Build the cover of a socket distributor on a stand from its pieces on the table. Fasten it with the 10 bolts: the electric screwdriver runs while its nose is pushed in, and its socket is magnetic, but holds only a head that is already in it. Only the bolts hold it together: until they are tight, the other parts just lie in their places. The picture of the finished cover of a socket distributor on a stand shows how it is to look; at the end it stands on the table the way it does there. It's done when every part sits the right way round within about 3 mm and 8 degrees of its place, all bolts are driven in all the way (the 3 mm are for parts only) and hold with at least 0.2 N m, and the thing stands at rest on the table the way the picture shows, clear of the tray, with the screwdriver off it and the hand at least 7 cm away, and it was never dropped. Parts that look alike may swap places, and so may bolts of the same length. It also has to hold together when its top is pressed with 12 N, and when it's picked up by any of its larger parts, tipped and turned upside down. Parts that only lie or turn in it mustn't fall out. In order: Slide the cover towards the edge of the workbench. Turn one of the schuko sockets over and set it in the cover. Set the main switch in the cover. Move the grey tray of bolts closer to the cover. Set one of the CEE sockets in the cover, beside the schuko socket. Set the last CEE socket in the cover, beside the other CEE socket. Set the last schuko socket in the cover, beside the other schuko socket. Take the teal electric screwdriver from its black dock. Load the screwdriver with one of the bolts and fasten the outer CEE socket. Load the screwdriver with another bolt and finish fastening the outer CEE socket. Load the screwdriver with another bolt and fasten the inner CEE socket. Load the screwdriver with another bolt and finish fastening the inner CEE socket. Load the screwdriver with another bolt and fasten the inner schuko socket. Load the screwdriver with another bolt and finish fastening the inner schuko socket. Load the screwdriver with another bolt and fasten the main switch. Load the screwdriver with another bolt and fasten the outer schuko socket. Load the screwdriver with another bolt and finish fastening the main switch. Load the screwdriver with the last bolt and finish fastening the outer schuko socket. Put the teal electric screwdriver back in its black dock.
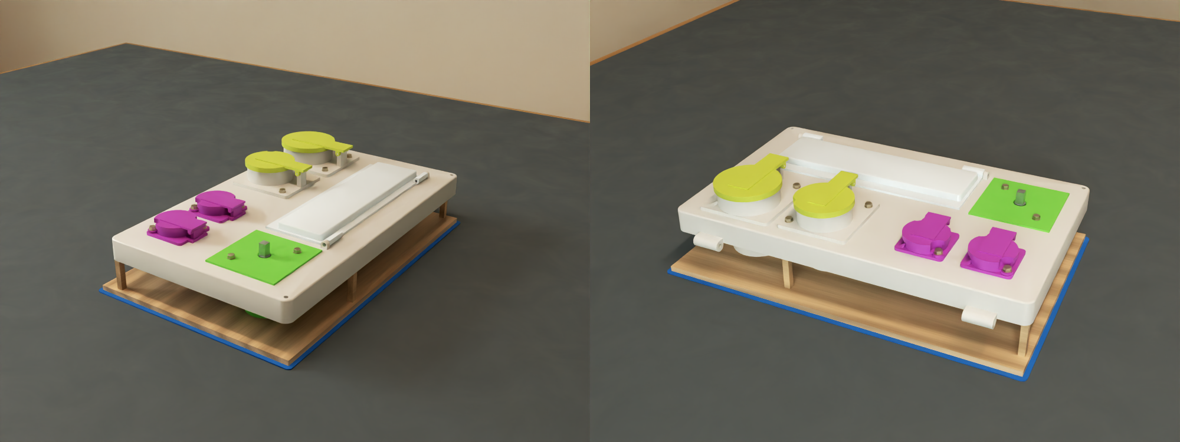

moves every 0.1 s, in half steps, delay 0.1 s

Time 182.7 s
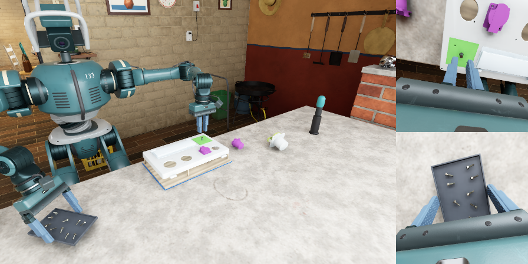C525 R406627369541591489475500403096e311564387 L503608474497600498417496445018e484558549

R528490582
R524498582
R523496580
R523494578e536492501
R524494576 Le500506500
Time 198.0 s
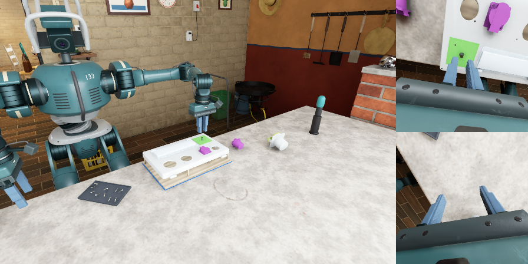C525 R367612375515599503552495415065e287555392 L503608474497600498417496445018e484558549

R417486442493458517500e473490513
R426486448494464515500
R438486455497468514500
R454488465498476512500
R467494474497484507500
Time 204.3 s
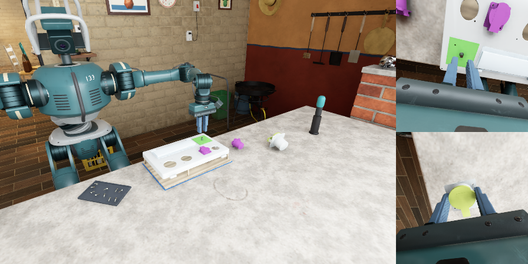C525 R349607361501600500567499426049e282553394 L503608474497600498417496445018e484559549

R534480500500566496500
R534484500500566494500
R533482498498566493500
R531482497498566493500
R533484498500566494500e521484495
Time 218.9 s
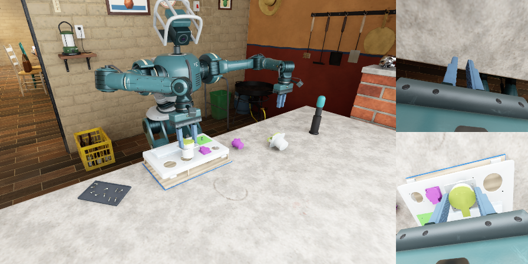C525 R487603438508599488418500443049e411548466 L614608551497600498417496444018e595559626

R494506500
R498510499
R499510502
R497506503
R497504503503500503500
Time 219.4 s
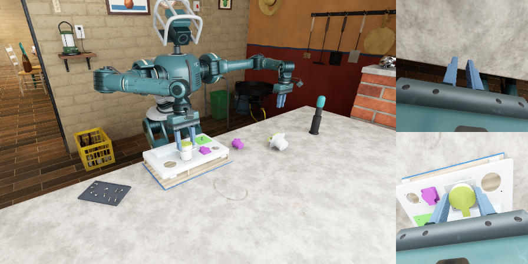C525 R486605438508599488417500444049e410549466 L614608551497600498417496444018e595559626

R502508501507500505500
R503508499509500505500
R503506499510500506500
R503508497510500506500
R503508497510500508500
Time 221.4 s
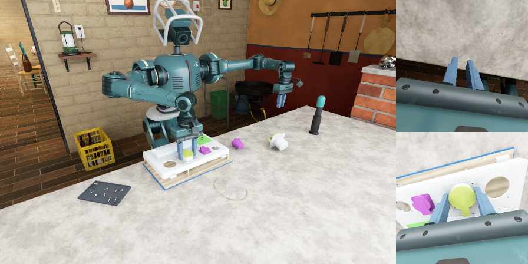C525 R487616436499600500417499444049e418553464 L614608551497600498417496444018e595559626

hold
R500502500
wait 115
R500502500500500500515
R500504500500500500509
L500500500500500500503
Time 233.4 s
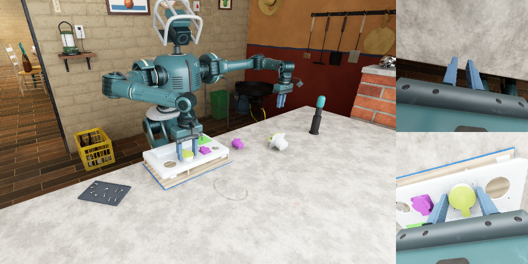C525 R487616436499600500417499444059e418553464 L614608551497600498417496444018e595559626

R500492500 L497500490
R500480500 L493500478500502500509
R500470500 L490502460
R500462500 L486504441501504498509
R501462498 L480506424
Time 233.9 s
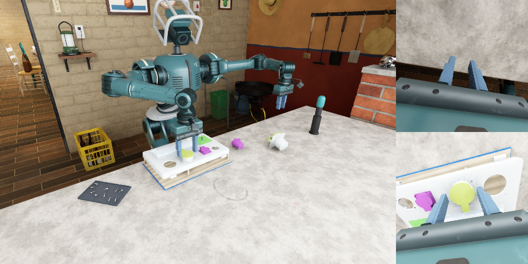C525 R487610437499600500417499444058e418551464 L612608542497600498416497446036e597558618

R500470500e499480504 L476504411498504499509
R500482500 L474504406498506499500
R500492500 L473502408499506497509
L473502410499506497500
L471498409499506497508
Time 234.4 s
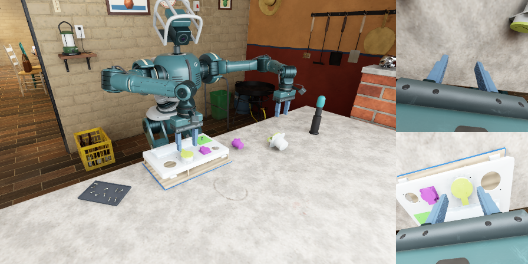C525 R487606436499600500417499444058e418548465 L605609517499600498413498450054e597557594

L472498407501506498500
L472500407501506498503
L473504408499506497500
L476506407499506497500
L478506414498504499500
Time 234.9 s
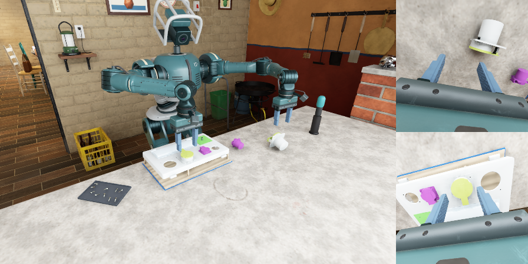C525 R487605436499600500417499444058e418548465 L597610491500600499410499455064e588557568

L479504427498504499500
L485502445499504497500
L490500460
L496500477498502499500
L499500491
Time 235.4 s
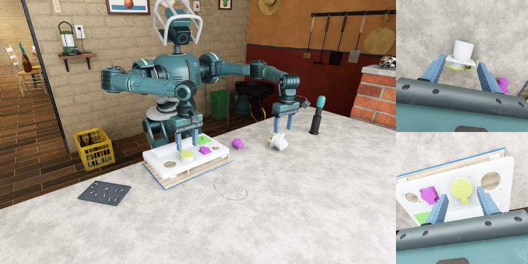C525 R487606436499600500417499444058e418548465 L593610477501600498409500458064e578557553

hold
hold
hold
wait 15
L501510498
L503524497
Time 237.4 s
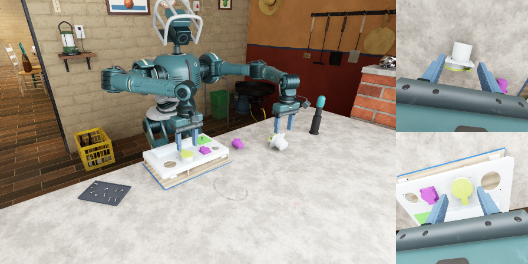C525 R487606436499600500417499444058e418548465 L593610477501600497409500458064e578558553

L501544496498498499500
L500558496
L501558498
L501548498
L501536498
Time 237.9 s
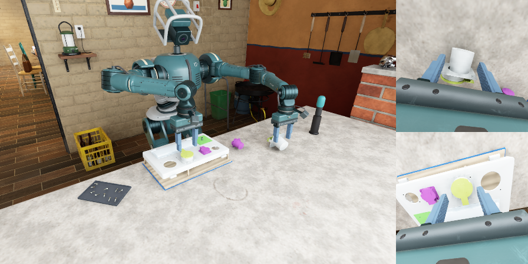C525 R487606436499600500417499444058e418548465 L593623476501600497410500457064e577565553

L501526498
L503516499
hold
hold
L500500500500500500460
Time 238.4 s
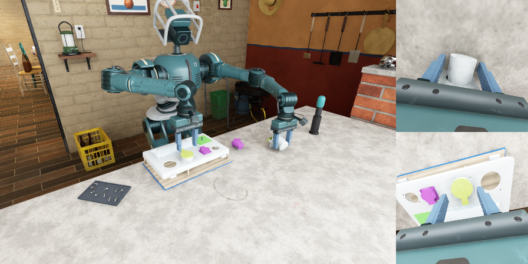C525 R487606436499600500417499444058e418548465 L594628476501600497409499457064e576567552

L500500500500500500460
L500500500500500500460
L498500499500500500460
L500500500500500500460
L500500500500500500490
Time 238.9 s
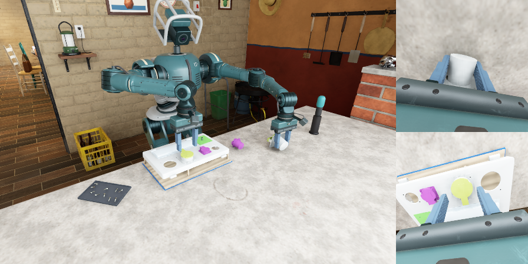C525 R487606436499600500417499444058e418548465 L594628476501600497409499458047e576567552

L500500500500500500490
L500500500500500500490
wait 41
R501498503498498499504
R506494511496488500500
R515488521491476501500
R527480534486464503500
R538474545479452505500 L500496500
R544472553476442506500 L500484500
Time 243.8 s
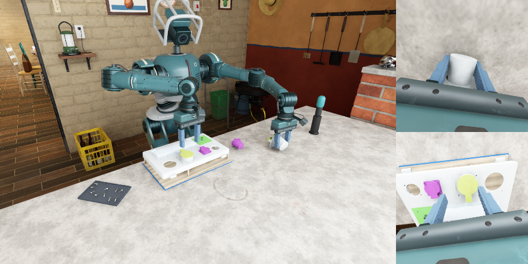C525 R492602442498600491432492427062e420545465 L594628476501600497409500458047e576567552

R548468559474436507503 L498466499
R552466561472434506500 L492440503500496504500
R553464561473434504500 L481426510500490511500
R552464561474434505500e534466513 L455426521503474525500
R552464561474434507504 L430432531506458539500e523474528
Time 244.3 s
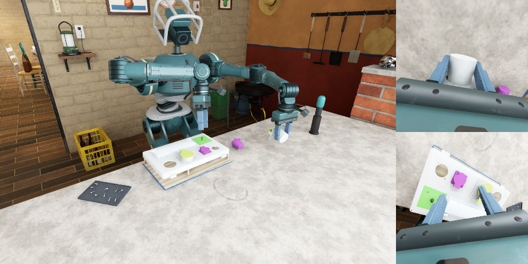C525 R506593459507594466487467407065e429537467 L590615477495600497413494452047e579560555

R553466561472434506500 L419434533506452545500
R555466564473434504500 L416436534507450548500
R556466567474434507500 L413436535509450549500
R557462569474434507500 L414434533507450548500
R557464569473434504500 L423440528507454543500
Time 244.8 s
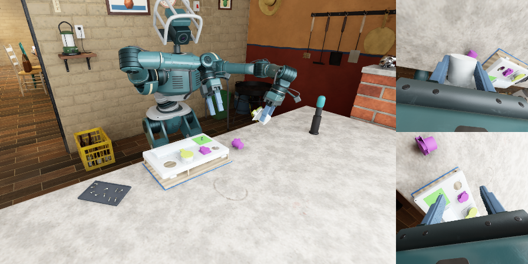C525 R521583477528583452546445430069e439529472 L568597487456590491452469418047e588558568

R556466567473434504503 L435450524505462536500
R554468566474434507500 L453462516504472527500
R551466567474436505500e522480521 L470474512504482519500
R546468563477442504500 L485488505500492511500e506496513
R538472556481450505500e518488515
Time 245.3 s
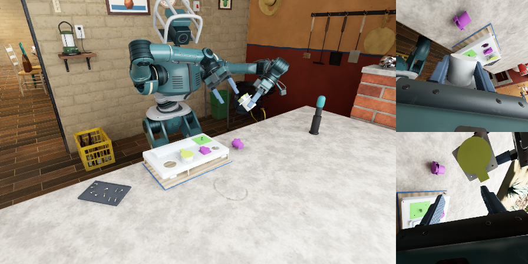C525 R535574496553573457577437486072e447523477 L555587493439577480485465408047e592559577

R529480541486464503500
R522488526491476501500
R510490513496488500500
R502498505
L500500500
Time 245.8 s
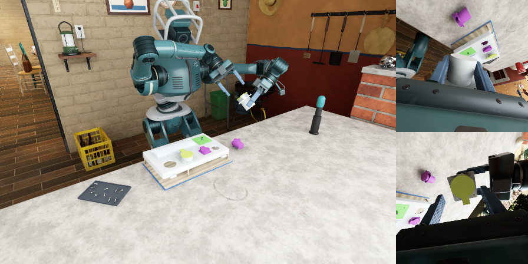C525 R541569504561571464578439513072e449522478 L555586493438576480486464408047e592560577

hold
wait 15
R503504497
R511510494
R517518489
R522524487497502501500
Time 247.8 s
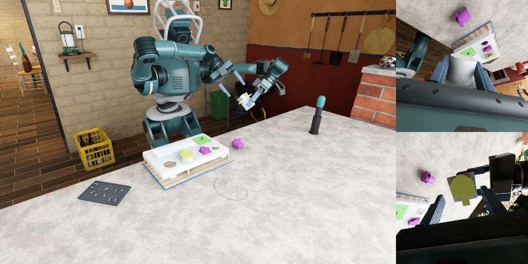C525 R543571503561571464578439512072e450524478 L555587493438576480486464408047e592560577

R523526485
R520522488500500500500
R514516491
R510514491
R508510495
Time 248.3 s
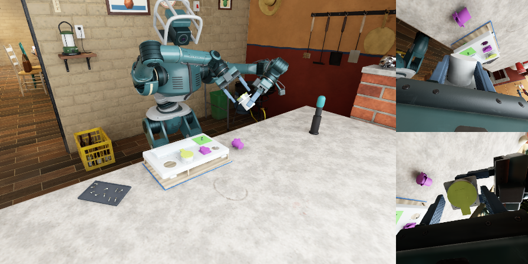C525 R548577500560571463579440512072e454527478 L555587493438576480486464408047e592560577

hold
hold
R498500499500500500460
R500500500500500500460
R500500500500500500460
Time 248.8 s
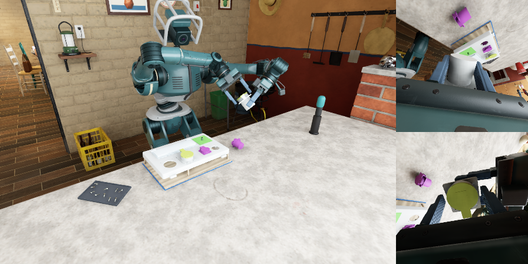C525 R549578499560571463579440512062e455528478 L555587493438576480486464408047e592560577

R499500502500500500460
R500500500500500500490
R500500500500500500490
R500500500500500500490
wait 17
L500500500500500500515
hold
hold
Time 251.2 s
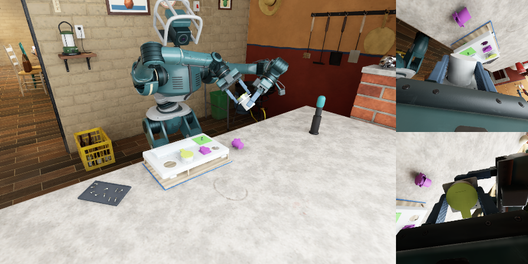C525 R549578499560571463579440512056e455528478 L555587493438576480486464408060e592560577

hold
L500498500
L506492502
L513484505e500486504
Re499496502 L522474509
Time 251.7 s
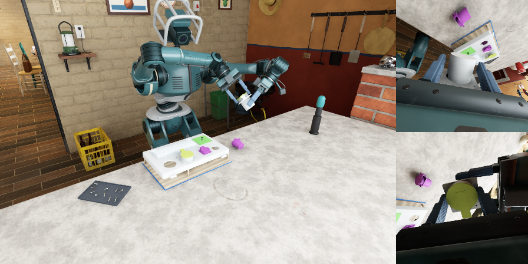C525 R549578499560571463579440512056e455528478 L556585493438576479486464408062e593559578

L530464512
L532460510
R496500499500502500500 L531464510
R489492489505508498500 L525470508
R476484478508518497500 L518480505
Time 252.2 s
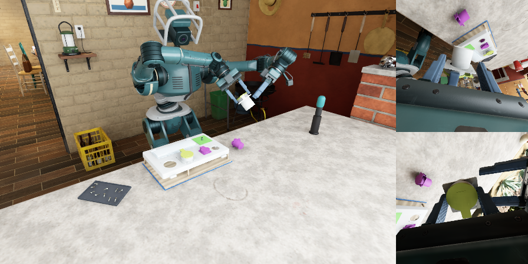C525 R548577498560571463579439509056e454527477 L564575496438576479486464408062e593554579

R463474462513530494500 L508490501
R450464451518542492500
R437458441523552492500
R429458434525558490500
R427464429528562489500
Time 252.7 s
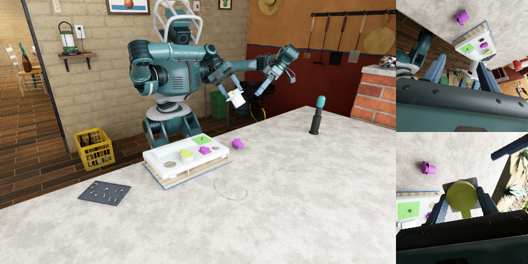C525 R533568484547575454568436465056e441525474 L565574496438576480486464408062e593553579

R424472425528564489500e441494492
R424486425528564489500
R423502427528564489500
R422516429530564490500
R424522432530564490500
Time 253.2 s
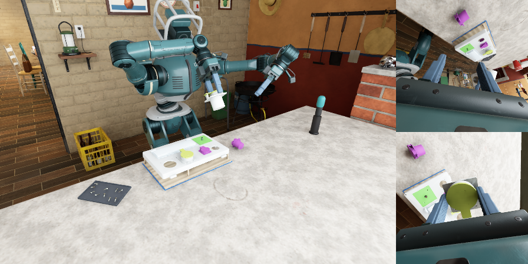C525 R512566464527585454524448418056e425528471 L565574496438576480486464408062e593553579

R427528433528564489500e449522493
R429536434526562489500
R430546438525560490500
R430556443525558490500
R436562445525554490500
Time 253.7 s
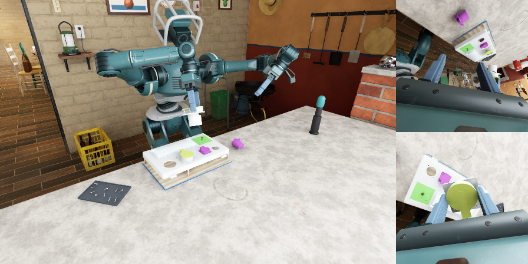C525 R492577446512593466466472410056e411537469 L565574496438576480486464408062e593553579

R440566445523552492500
R442568445523550492500
R446566451521548491500e470530501
R452564458518542492500
R459556463515536495500
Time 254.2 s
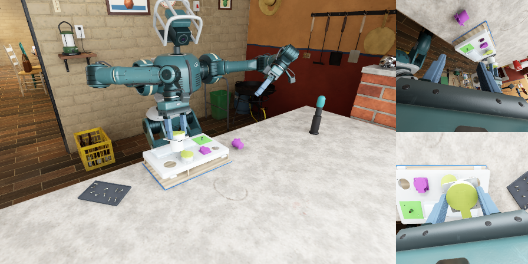C525 R476596432508598483427494432056e402547469 L565574496438576480486464408062e592554579

R468542471512526496500
R482526480508516497500
R493512491503508499500
hold
hold
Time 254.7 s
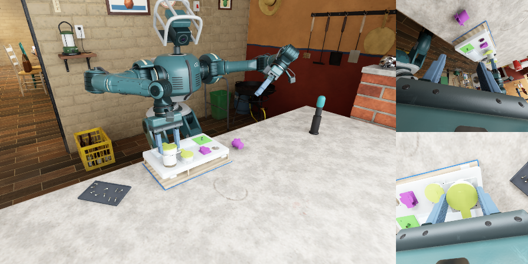C525 R471603428508599488418500443056e400550469 L565574496438576480486464408062e592554579

hold
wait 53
R497502501502500501500
R497504501
R498508499
R498510499
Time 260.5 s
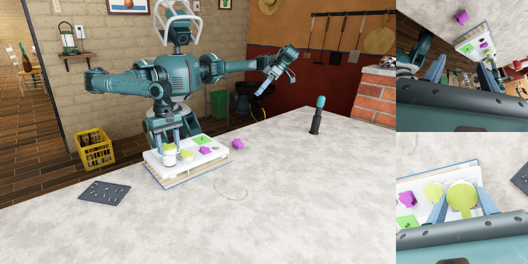C525 R471604428508599489418500443056e400550468 L565574496438576480486464408062e592554579

R499508504
R498504506502500501500
R499504504506500502500
R500506500509500505500
R503508497510500508500
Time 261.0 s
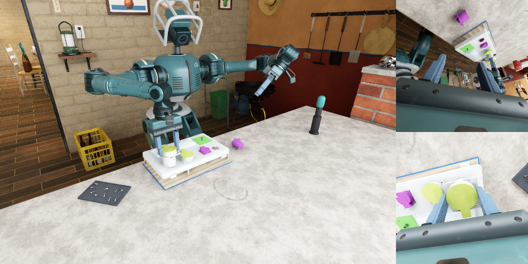C525 R471606428506599492418501443056e401551468 L565574496438576480486464408062e592554579

R504508495510500508500
R504506495509500505500
R505504493509500505500
R504504495505500504500
R501508496
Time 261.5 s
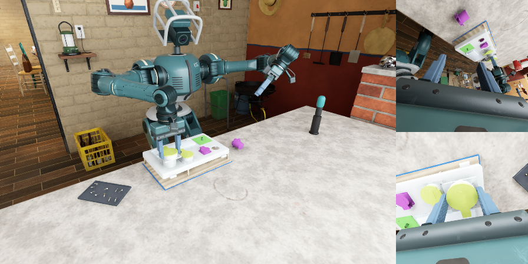C525 R472608427500600501418501443056e408551466 L565574496438576480486464408062e592554579

R501510498
R501512498
R501512498500500500500
R499512497
R498510499
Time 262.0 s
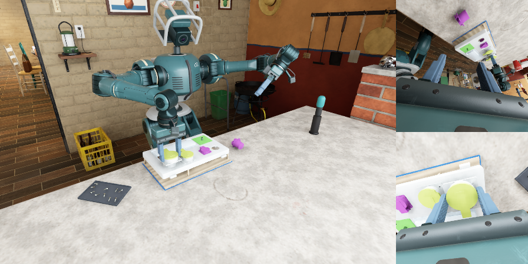C525 R472611427500600501418501443056e408552466 L565574496438576480486464408062e592554579

R500510500
R501512498
R501512498
R500510500
R500510500
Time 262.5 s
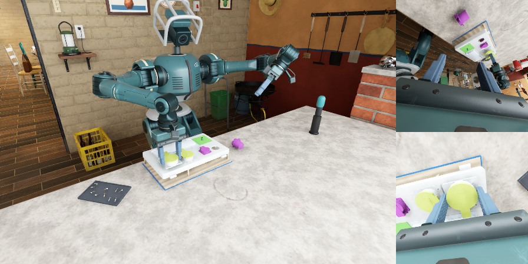C525 R472614427500600501418501443056e408554466 L565574496438576480486464408062e592554579

R500510500
R500510500
R500508500
hold
hold
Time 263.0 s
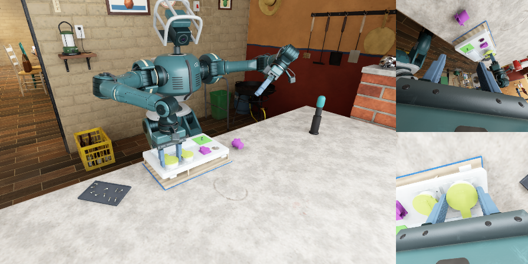C525 R472616426500600500418500443056e409554465 L565574496438576480486464408062e592554579

hold
hold
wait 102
R500502500500500500514
R500502500500500500509
hold
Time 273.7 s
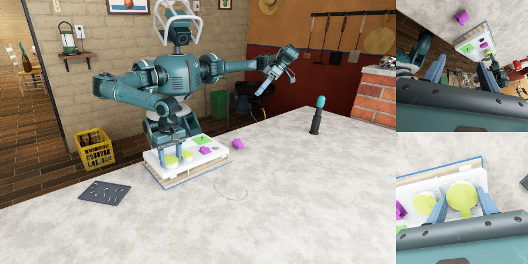C525 R472616426500600500418500443061e408554465 L565574496438576480486464408062e592554579

hold
R500496500 L498506499501502498503
R501486498 L491518495501508492500
R501474498 L483536489501516486492
R500462500 L475554482501526477500
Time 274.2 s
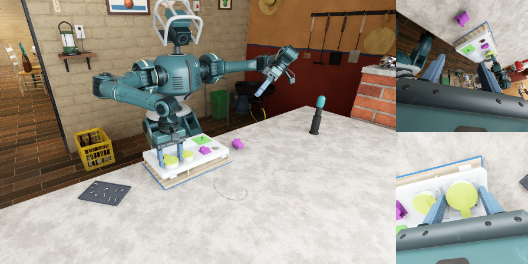C525 R472614426500600500418500443065e408553466 L564576495441579483480465409065e591554576

R500458500e501478503 L469570475500534468493
R500464500 L463582468499538463500
R500476500 L460588465500542461497
L461588463501544460500
L464584465501542460500
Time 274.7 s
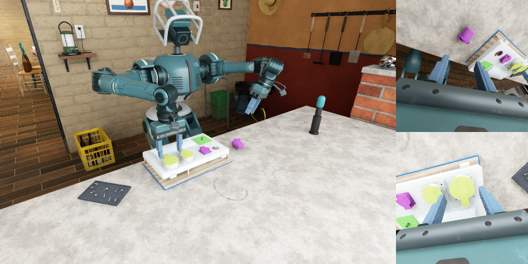C525 R472605426500600500418500443065e408550466 L554598487466594500440478423051e582556559

L469576469501538464500
L475562475500532472500
L481544482499522480500
L489526489499512487500
L495512496498506493500
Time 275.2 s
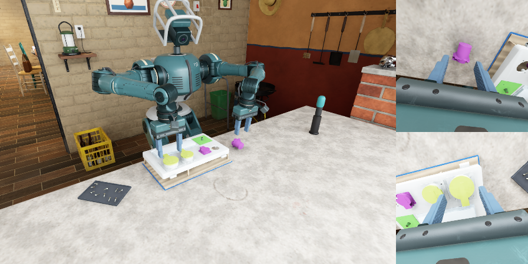C525 R472606426500600500418500443065e408550466 L547614480494600506417498445051e572558548

hold
hold
hold
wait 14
L500502500
L499514497
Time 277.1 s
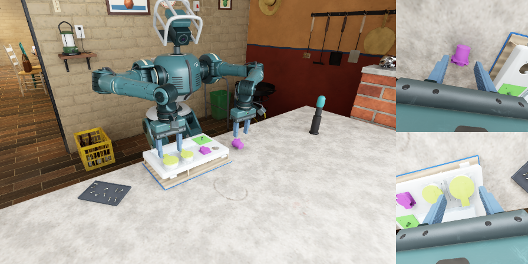C525 R472606426500600500418500443065e408550466 L547615479496600506416500446051e572558548

L499528497
L498544499
L498552499
L500546500
L500532500
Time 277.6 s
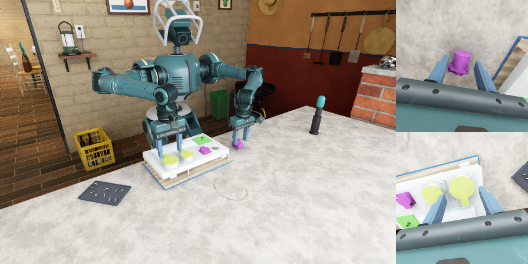C525 R472606426500600500418500443065e408550466 L546626479496600506416500446051e572564547

L499524502
L499520502
L499512502
L500504500
hold
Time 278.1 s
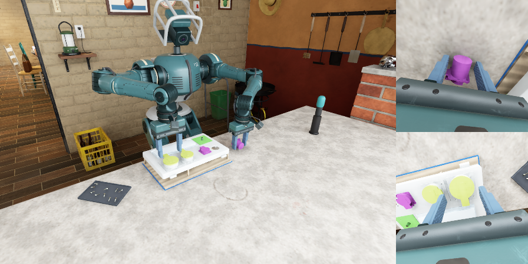C525 R472606426500600500418500443065e408550466 L546631479496600506416500446051e572566547

L500500500500500500460
L500500500500500500460
L500500500500500500460
L500500500500500500460
hold
hold
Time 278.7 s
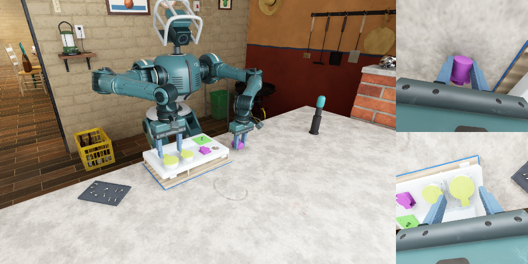C525 R472606426500600500418500443065e408550466 L546631479496600506416499446032e571566547

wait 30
R506494507501502496500 L500492500
R513486516503504493497 L499478502
R523478530503508486507 L499458502
R533470543504510480500 L496442500499496502500
R542460553506512474500 L484432498504482512500
